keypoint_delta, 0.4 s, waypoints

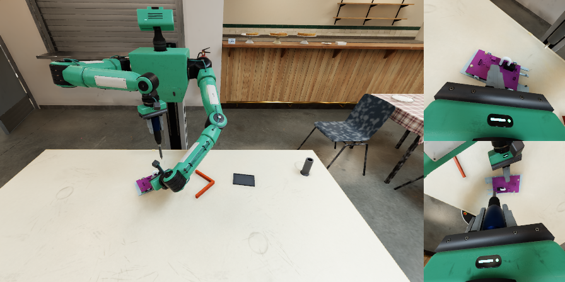R -246 451 753, 2 100 -3, -77 0 -64, 37. L -274 688 679, -63 52 58, 67 -1 74, 0. Base. Camera 1510, 1 56 83, 100 -1 0

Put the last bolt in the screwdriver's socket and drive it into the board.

R501534502471500476528500524 L497525505496504494497504493 B500500500
